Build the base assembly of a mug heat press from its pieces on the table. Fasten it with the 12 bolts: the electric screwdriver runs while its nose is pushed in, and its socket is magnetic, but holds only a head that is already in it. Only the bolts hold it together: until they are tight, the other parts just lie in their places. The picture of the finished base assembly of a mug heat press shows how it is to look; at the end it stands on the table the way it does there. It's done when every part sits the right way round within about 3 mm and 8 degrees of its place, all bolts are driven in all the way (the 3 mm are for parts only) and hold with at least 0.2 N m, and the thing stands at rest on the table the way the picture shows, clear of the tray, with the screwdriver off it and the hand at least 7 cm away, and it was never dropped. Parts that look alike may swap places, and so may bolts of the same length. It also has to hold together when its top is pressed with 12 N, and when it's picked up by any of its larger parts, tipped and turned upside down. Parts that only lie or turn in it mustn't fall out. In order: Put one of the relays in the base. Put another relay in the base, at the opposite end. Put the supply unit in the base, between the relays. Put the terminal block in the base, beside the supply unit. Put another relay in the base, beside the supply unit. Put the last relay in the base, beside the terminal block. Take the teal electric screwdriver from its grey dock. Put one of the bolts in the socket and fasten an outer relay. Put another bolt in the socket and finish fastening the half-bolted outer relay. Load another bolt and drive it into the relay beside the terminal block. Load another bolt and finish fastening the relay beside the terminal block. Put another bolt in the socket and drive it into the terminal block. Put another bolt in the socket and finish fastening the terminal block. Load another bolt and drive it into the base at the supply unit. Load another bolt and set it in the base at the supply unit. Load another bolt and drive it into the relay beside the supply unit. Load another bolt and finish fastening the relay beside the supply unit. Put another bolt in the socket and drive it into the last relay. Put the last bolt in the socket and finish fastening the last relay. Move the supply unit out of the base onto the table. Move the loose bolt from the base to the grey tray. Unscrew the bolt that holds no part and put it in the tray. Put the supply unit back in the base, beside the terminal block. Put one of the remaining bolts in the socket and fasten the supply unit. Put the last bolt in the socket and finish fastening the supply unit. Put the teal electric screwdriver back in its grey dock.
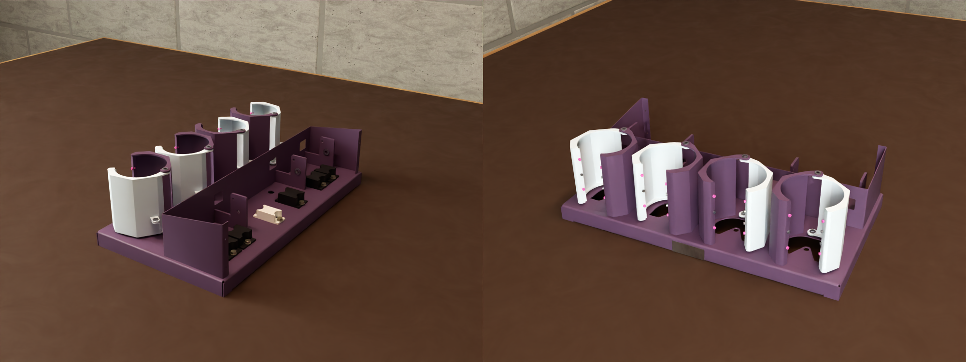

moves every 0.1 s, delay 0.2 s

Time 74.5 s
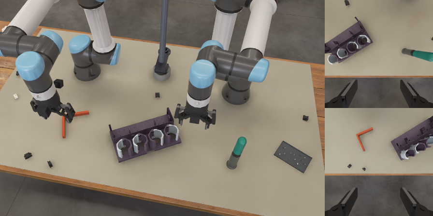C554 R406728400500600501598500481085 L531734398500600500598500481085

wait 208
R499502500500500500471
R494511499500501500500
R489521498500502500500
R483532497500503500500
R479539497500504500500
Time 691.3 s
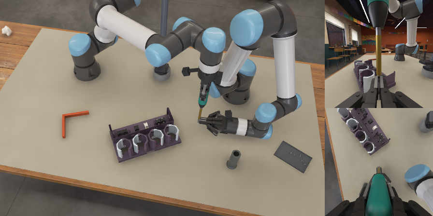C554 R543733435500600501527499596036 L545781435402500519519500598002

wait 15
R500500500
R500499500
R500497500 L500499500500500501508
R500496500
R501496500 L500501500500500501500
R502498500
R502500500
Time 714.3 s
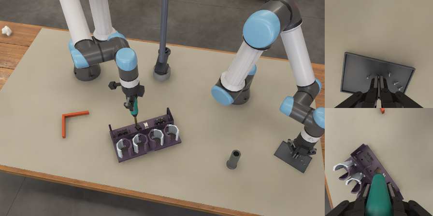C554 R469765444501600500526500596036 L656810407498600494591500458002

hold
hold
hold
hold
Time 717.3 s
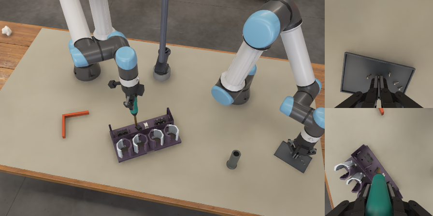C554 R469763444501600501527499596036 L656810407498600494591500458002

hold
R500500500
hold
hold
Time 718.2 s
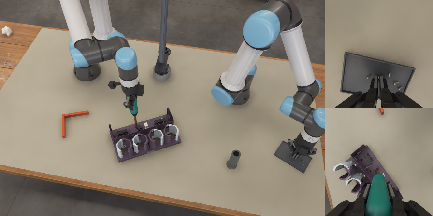C554 R469764444501600501527499596036 L656810407498600494591500458002

hold
hold
R500500500
hold
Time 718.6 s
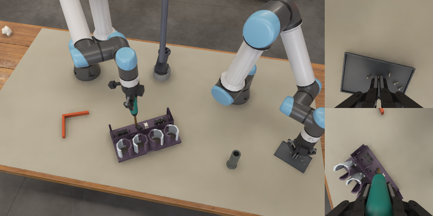C554 R469764444501600501527499596036 L656810407498600494591500458002

hold
hold
R499499500
R500499501
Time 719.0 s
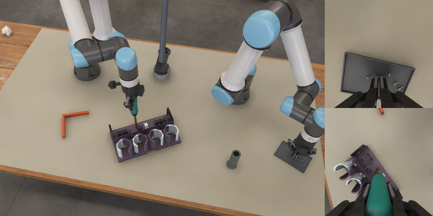C554 R469764444501600501527499596036 L656810407498600494591500458002

R501500501
R502499500
R501500499
R501500498
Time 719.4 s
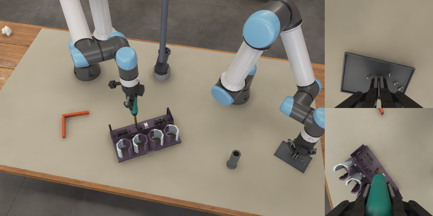C554 R469764445501600501527499596036 L656810407498600494591500458002

R500500498
R499500498
R498500499
hold
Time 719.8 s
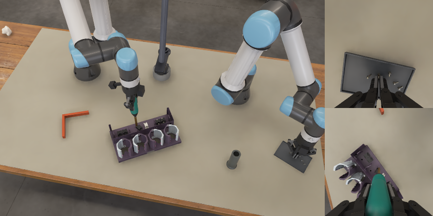C554 R469764444501600501527499596036 L656810407498600494591500458002

R499499501
R499500502
R499500501
R499500501
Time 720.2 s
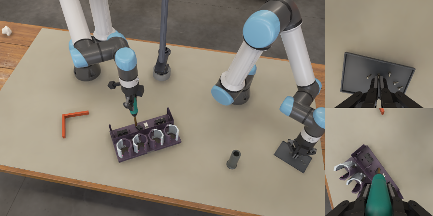C554 R469764444501600501527499596036 L656810407498600494591500458002

R500499501
R501498500
R501499500
R500501500
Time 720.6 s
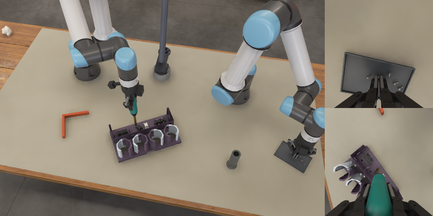C554 R469764445501600501527499596036 L656810407498600494591500458002

hold
R500500499
hold
R500501500
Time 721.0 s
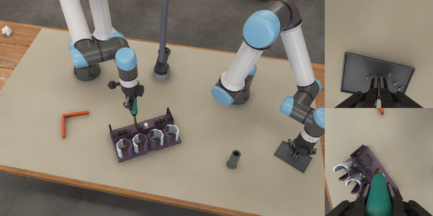C554 R469764445501600501527499596036 L656810407498600494591500458002

hold
hold
R500500500
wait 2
R500499500
hold
R500500500
hold
R500500499
hold
R499499501
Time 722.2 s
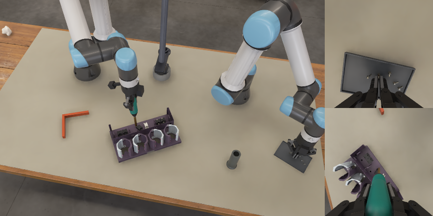C554 R469764445501600501527499596036 L656810407498600494591500458002

R500500502500500500500
R501500501
R502500500
R502500499
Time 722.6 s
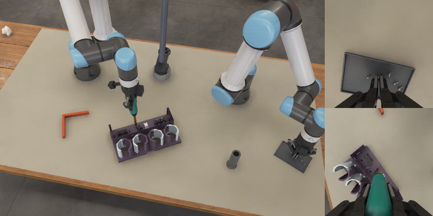C554 R469764445501600501527499596036 L656810407498600494591500458002

R501500498
R499500498
R498501499
R497500500
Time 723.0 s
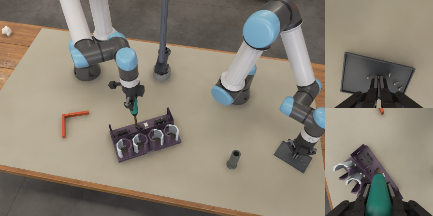C554 R469764444501600501527499596036 L656810407498600494591500458002

hold
R499501500500500501500
R500499501
hold
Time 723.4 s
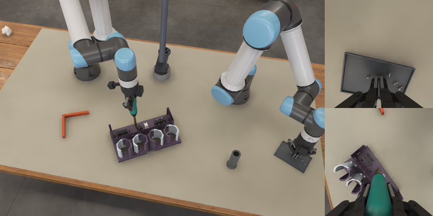C554 R468764444501600501527499596036 L656810407498600494591500458002

R500499500
R500500499
R500500499
R500501500
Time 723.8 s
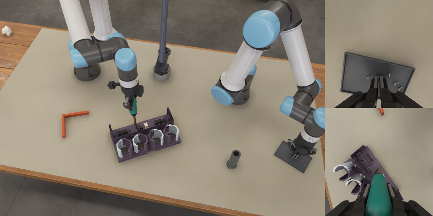C554 R468764444501600501527499596036 L656810407498600494591500458002

hold
R500501500
hold
R500500500
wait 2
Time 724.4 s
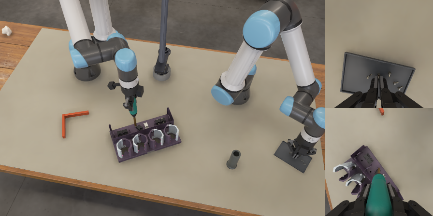C554 R468765444501600501527499596036 L656810407498600494591500458002

hold
hold
hold
hold
R500499500
hold
L500500500
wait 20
L500500500500500500490
R500500500 L500492500
R500502500 L499482500
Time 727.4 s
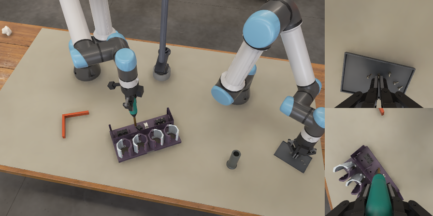C554 R468765444501600501527499596036 L656810407497600494591500458002

R500503500 L493474502501497503500
R500503500 L483472505503492508500
R500503500 L469477508505485514500
R500503500 L455486511507479519500
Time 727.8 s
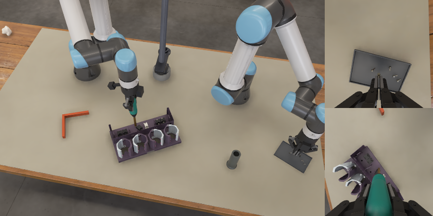C554 R468765444501600501527499596036 L653801407495600494592503461002

L448491513510476522500
R500503501 L448492514513476524500
L447491514515476524500
R499503501 L447490513517477523500
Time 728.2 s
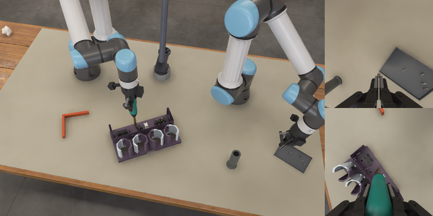C554 R468765444501600501527498596036 L634795412470595500595530492002

R499503500 L449490513518479522500
R500503499 L449491513520480522500
L449491513522481521500
L449490512524483521500
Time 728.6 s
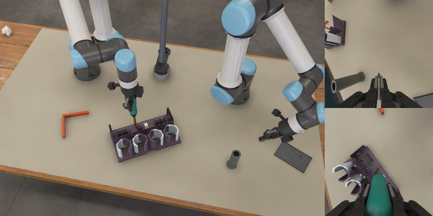C554 R468765444501600501527498596036 L612791418440580506577555533002

R501503500 L449490512525484521500
R501503501 L449490513526486520500
R500503501 L449490513527488519500
L448490512528490519500
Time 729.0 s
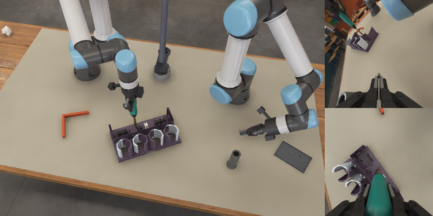C554 R469766444501600502527498596036 L589787424418555513547554569002

R499503500 L448490513529492519500
L451490513529493518500
L456492512527495516500
L462493510523498514500
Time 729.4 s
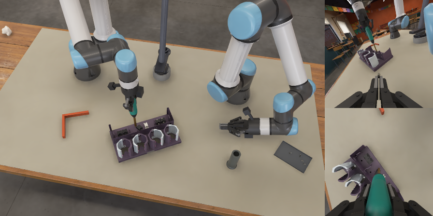C554 R468766444501600501527499596036 L567783430405525518525529592002

R500503500 L473495507517499510500
L483497505511499506500
L491498503506499504500
R500503500 L496499502503500502500
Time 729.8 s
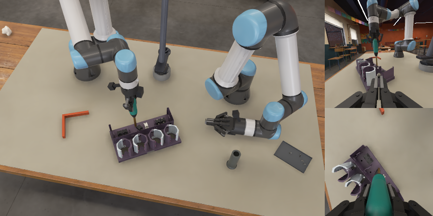C554 R468766444501600501527498596036 L552780434402503519519503598002

hold
R500503501
hold
R500503500
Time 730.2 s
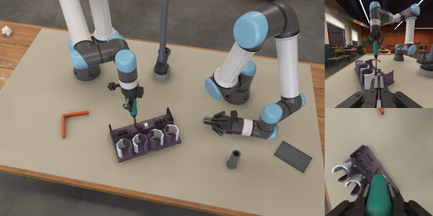C554 R468766444501600501527498596036 L551780434402500519519500598002

hold
R500503500
hold
hold
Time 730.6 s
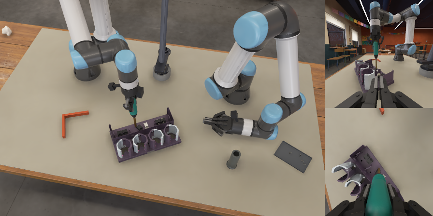C554 R468766444501600501527498596036 L551780434402500519519500598002

R500503500
hold
hold
hold
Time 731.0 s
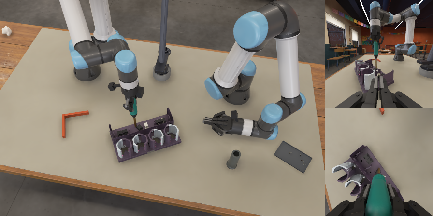C554 R468766444501600501527498596036 L551780434402500519519500598002

hold
hold
hold
hold
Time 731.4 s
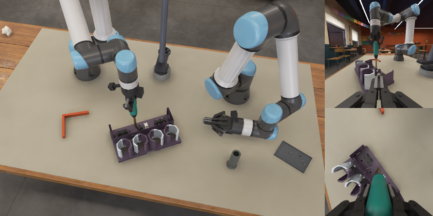C554 R468766444501600501527498596036 L551780434402500519519500598002

hold
hold
hold
hold
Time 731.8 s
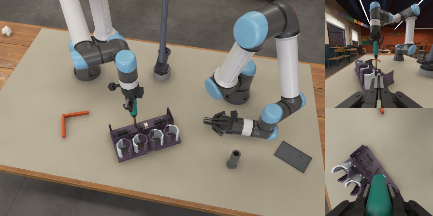C554 R468766444501600501527498596036 L551780434402500519519500598002

hold
hold
R500503500
hold
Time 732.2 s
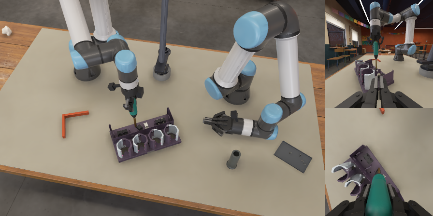C554 R468766444501600501526499596036 L551780434402500519519500598002

hold
R500503500
hold
hold
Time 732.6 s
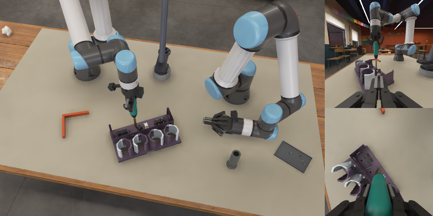C554 R468766444501600501526499597036 L551780434402500519519500598002

hold
hold
hold
hold
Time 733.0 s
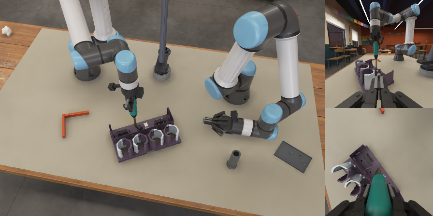C554 R468767444501600501527498596036 L551780434402500519519500598002

hold
hold
hold
hold
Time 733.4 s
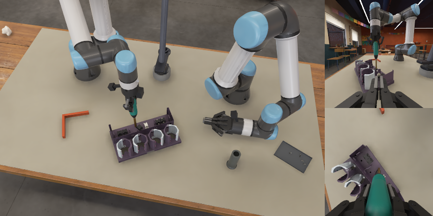C554 R468767444501600501527498596036 L551780434402500519519500598002

hold
hold
hold
hold
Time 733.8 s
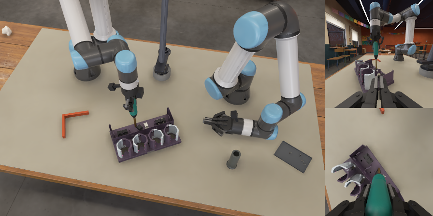C554 R468767444501600501527498596036 L551780434402500519519500598002

hold
R500501500 L499500500
R500496500 L496501500
R499489501 L492501501
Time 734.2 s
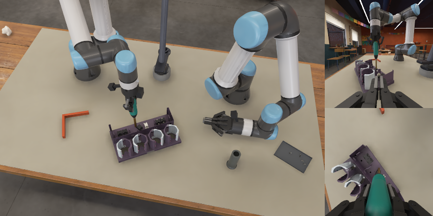C554 R468767444501600501527498596036 L551780434402500519519500598002

R500477501 L490501501
R501464500 L491500501
R503454499 L492500501
R508450498 L493500501
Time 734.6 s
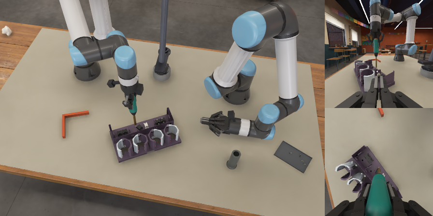C554 R468760444501600501527499596036 L547780435402499519519500598002

R524458496
R540470495
R549480494
R552483494500500500500
